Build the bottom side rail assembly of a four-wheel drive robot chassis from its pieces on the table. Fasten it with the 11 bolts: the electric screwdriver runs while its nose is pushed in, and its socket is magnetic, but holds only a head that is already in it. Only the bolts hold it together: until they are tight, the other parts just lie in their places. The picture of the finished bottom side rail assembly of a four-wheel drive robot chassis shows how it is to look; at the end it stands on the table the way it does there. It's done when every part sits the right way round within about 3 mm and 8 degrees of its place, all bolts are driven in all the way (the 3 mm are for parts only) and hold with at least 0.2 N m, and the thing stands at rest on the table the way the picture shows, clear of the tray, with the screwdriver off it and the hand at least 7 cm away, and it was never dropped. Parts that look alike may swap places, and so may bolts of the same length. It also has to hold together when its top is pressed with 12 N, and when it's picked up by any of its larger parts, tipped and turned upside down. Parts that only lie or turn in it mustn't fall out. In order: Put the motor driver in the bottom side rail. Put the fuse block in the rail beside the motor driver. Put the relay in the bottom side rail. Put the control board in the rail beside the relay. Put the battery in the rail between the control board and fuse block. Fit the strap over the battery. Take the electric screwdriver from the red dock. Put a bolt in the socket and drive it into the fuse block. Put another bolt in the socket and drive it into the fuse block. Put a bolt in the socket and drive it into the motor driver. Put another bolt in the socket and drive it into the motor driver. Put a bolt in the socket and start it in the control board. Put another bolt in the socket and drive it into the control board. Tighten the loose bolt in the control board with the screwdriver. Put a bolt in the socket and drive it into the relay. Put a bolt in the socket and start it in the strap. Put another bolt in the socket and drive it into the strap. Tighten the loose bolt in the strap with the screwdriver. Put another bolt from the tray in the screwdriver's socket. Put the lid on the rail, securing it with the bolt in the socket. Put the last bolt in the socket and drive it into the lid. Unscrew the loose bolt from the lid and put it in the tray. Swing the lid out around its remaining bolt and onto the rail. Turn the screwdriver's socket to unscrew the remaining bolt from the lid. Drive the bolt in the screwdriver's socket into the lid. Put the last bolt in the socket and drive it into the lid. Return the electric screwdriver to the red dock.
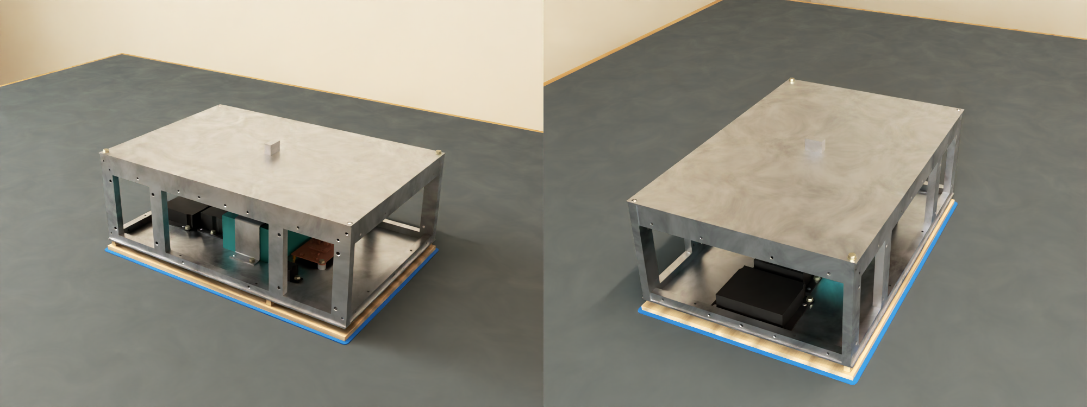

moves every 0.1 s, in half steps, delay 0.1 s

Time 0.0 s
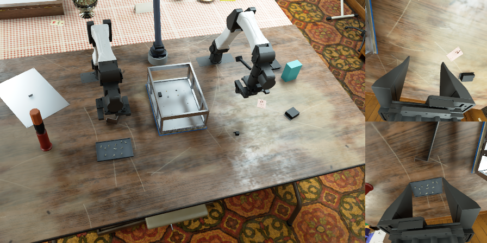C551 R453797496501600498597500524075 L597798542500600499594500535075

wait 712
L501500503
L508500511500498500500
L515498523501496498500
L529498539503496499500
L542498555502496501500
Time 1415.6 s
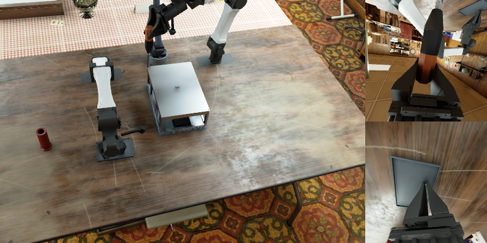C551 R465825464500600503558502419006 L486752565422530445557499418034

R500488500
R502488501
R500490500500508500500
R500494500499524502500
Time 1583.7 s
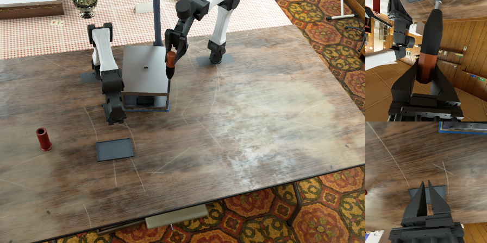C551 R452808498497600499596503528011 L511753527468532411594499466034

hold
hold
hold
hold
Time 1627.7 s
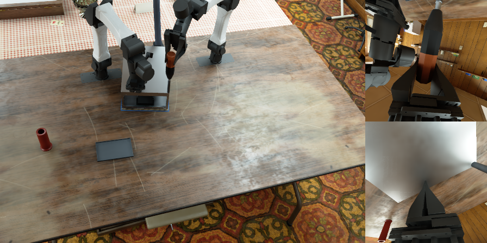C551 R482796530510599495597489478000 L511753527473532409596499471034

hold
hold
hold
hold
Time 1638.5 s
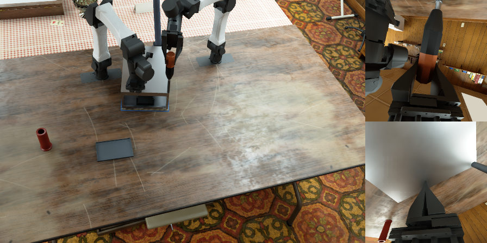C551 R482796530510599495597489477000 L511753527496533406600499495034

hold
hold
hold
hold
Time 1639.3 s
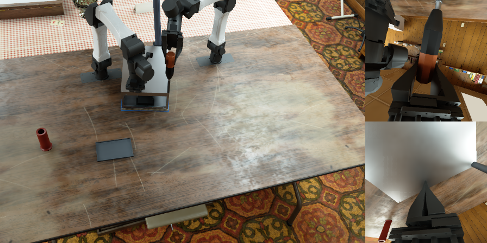C551 R482796530510599495597489477000 L511753527496533406600499495034

hold
hold
hold
hold
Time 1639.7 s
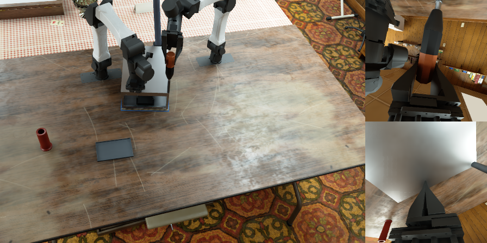C551 R482796530510599495597489477000 L511753527496533406600499495034

hold
hold
hold
hold
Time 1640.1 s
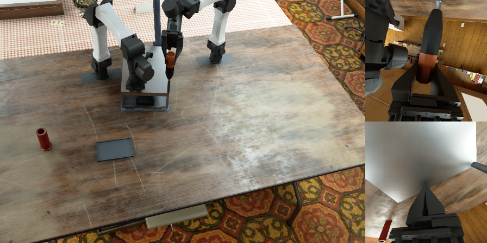C551 R482796530510599495597489477000 L511753527496533406600499495034

hold
hold
hold
hold
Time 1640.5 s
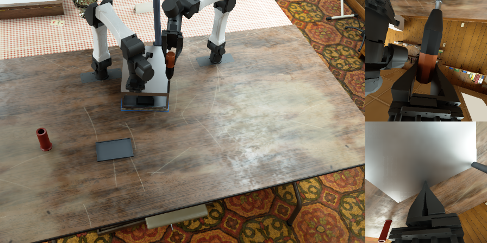C551 R482796530510599495597489477000 L511753527496533406600499495034

hold
hold
hold
hold
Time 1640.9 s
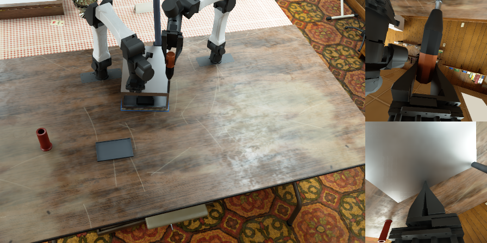C551 R482796530510599495597489477000 L511753527496533406600498495034

hold
hold
hold
hold
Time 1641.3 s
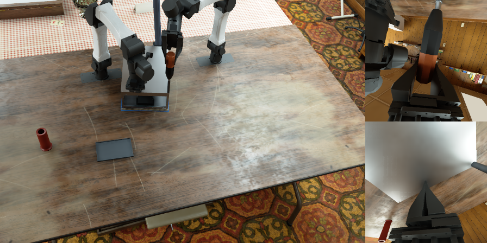C551 R482796530510599495597489477000 L511753527496533406600498495034

hold
hold
hold
hold
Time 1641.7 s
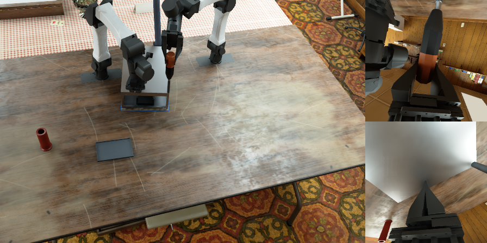C551 R482796530510599495597489477000 L511753527496533406600498495034

hold
hold
hold
hold
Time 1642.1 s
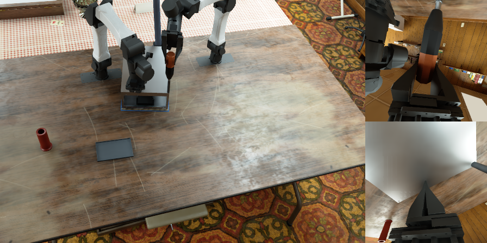C551 R482796530510599495597489477000 L511753527496533406600498495034

hold
hold
hold
hold
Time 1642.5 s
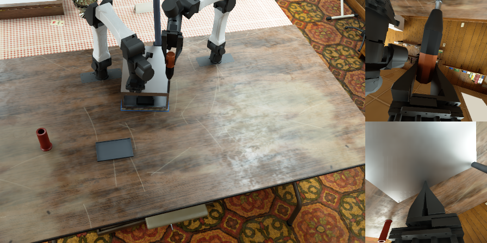C551 R482796530510599495597489477000 L511753527496533406600498495034

hold
hold
hold
hold
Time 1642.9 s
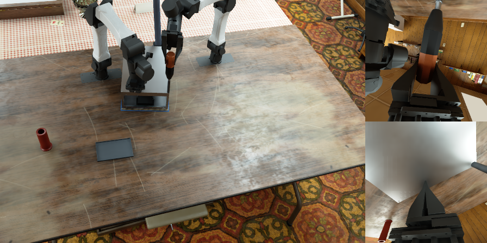C551 R482796530510599495597489477000 L511753527496532406600498495034

hold
hold
hold
hold
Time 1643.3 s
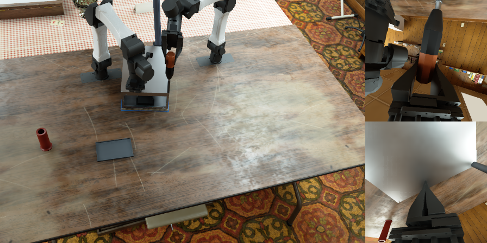C551 R482796530510599495597489477000 L511753527496532406600498495034

hold
hold
hold
hold
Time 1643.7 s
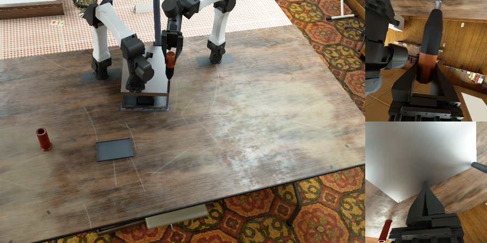C551 R482796530510599495597489477000 L511753527496532406600498495034

hold
hold
hold
hold
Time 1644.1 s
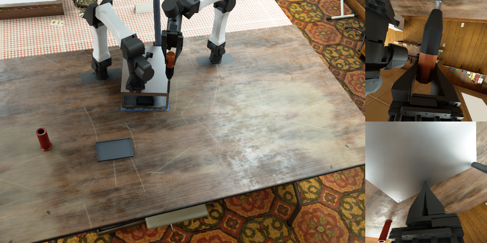C551 R482796530510599495597489477000 L511753527496532405600498495034

hold
hold
hold
hold
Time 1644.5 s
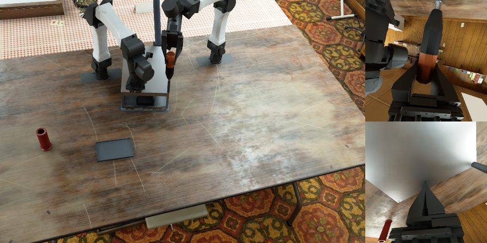C551 R482796530510599495597489477000 L511753527496532405600498495034

hold
hold
hold
hold
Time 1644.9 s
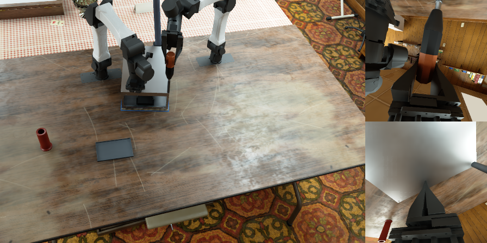C551 R482796530510599495597489477000 L511753527496532405600498496034

hold
hold
hold
hold
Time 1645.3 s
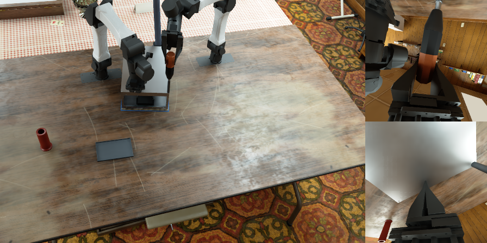C551 R482796530510599495597489477000 L511753527496532405600498496034

hold
L491376464
L493378465
L492384467455490531500
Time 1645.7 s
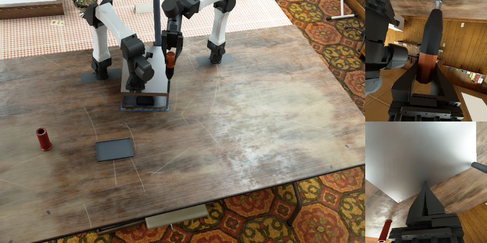C551 R482796530510599495597489477000 L511753527496532405600498496034

L493394465460492527500
L491398464462494526500
L486400466465494529500
L481394466463494537500
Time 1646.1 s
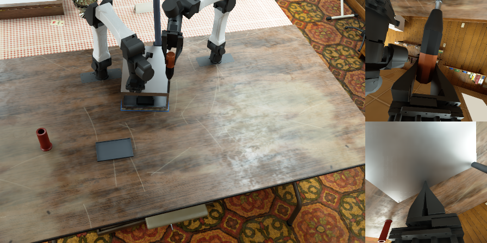C551 R482796530511599495597489477000 L511753527496533406600499495034

L476386468462494548500
L471376468458494557500
L467366468453494566500
L465354467450494573500
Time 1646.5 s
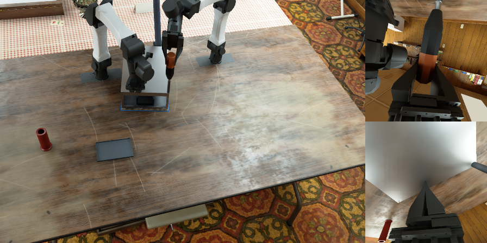C551 R482796530510599495597489477000 L511753527496534406600499496034

L464344464444492579500
L464334464441490582500
L464326464438490583500
L466324465436488582500
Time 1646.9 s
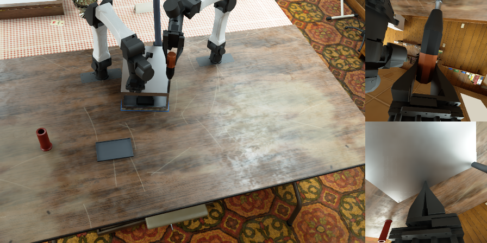C551 R482796530511599495597489477000 L512753527496532406600500495034

L471322465435486579500
L476326463436484573500
L480332463436484564500
L487338464439484554500
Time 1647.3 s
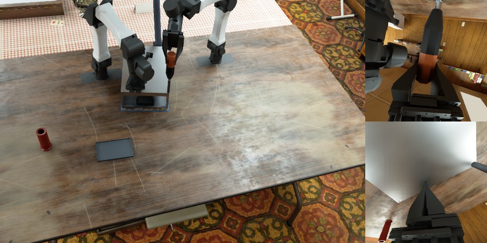C551 R482796530511599495597489477000 L511753527496531405600500496033

L491348464442484545500
L498358463446484536500
L504368462451484527500
L505378464455486518500
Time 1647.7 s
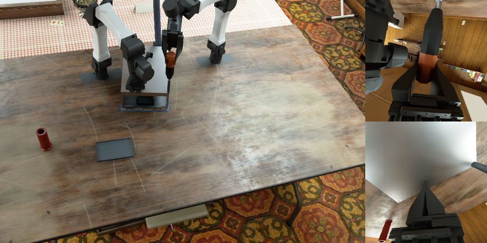C551 R482796530511599495597489477000 L511753527496530405600499496034

L507386468458488512500
L507394468462488510500
L507402468465490507500
L505406469468492511500
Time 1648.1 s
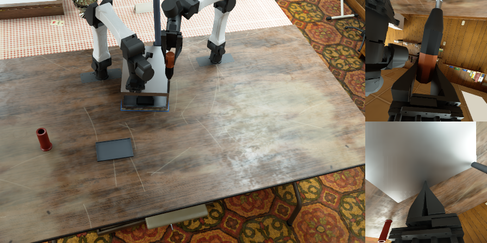C551 R482796530510599495597489477000 L510753527497531405600498496034

L501408471468494515500
L495406470467496521500
L488404471468498529500
L483396471465498538500
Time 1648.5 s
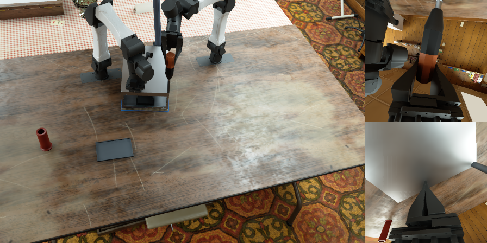C551 R482796530510599495597489477000 L511753526497532405600498496034

L479386471462498548500
L473376469460496558500
L471366468455496567500
L469354469450494573500
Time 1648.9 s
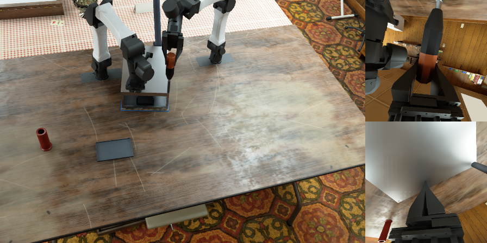C551 R482796530510599495597489477000 L511753526496533406600500496034

L467342468447492579500
L466334469443490581500
L468328470440490584500
L470324471436488582500
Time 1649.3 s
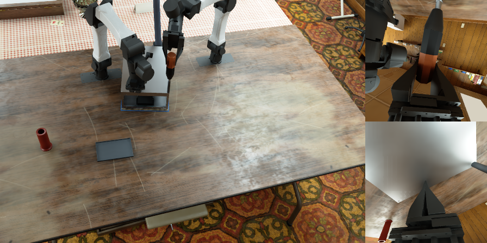C551 R482796530510599495597489477000 L512753527496532405600500496034

L473322469436486578500
L477324466437486571500
L483330467439484563500
L488338467439484554500
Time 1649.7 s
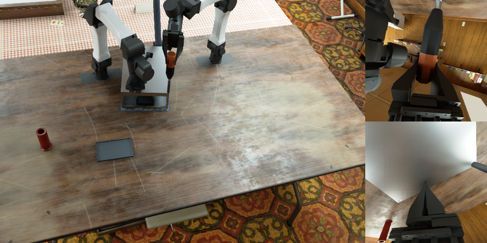C551 R482796530510599495597489477000 L511753527496531405600500495034

L495348466442482545500
L498360463446484536500
L503368463452484525500
L503378463455486518500
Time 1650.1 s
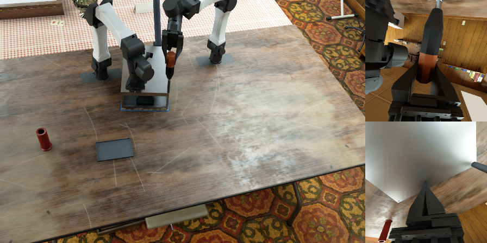C551 R482796530510599495597489477000 L511753527496530405600499495034

L506388465458486512500
L505396467462488510500
L507404468464490509500
L505406469468492511500
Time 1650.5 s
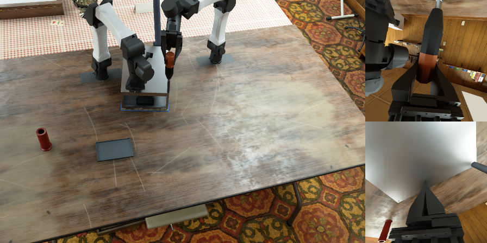C551 R482796530510599495597489477000 L510753527497531405600498496034

L500408469468494515500
L496408469467496521500
L489404468468496529500
L485396468465496538500
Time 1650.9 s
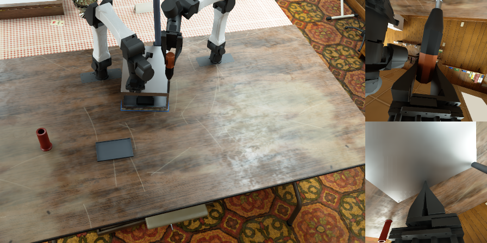C551 R482796530510599495597489477000 L511753526497532405600498496034

L478384469459496546500
L478374469454494551500
L478368469451492553500
L478366469450492551500
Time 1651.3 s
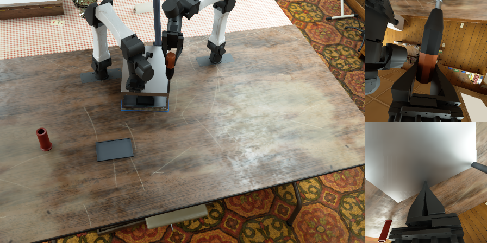C551 R482796530510599495597489477000 L511753526497533406600499496034

L480366468450490546500
L483368467451490545500
hold
hold
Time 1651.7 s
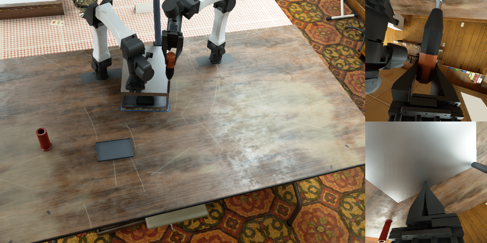C551 R482796530510599495597489477000 L511753527496532405600499496034

hold
hold
hold
hold
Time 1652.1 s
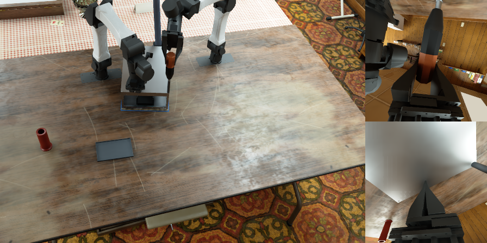C551 R482796530510599495597489477000 L511753527496532405600499496034

hold
hold
hold
hold
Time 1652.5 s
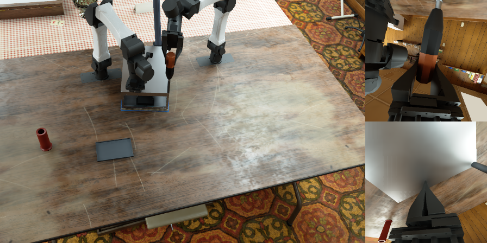C551 R482796530510599495597489477000 L511753527496532405600499496034

hold
hold
hold
hold
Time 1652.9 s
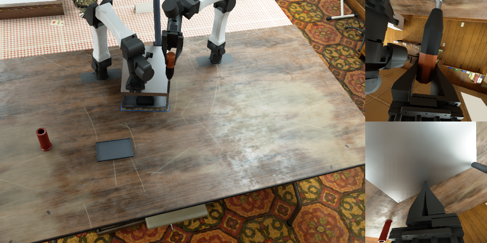C551 R482796530510599495597489477000 L511753527496532405600499496034

hold
hold
hold
hold
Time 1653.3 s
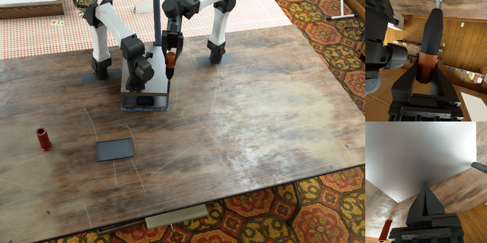C551 R482796530510599495597489477000 L511753527496532405600499496034

hold
hold
hold
hold
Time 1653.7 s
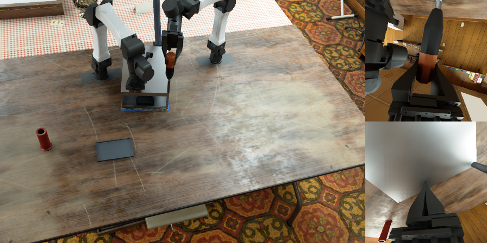C551 R482796530510599495597489477000 L511753527496532405600499496034

hold
hold
hold
hold
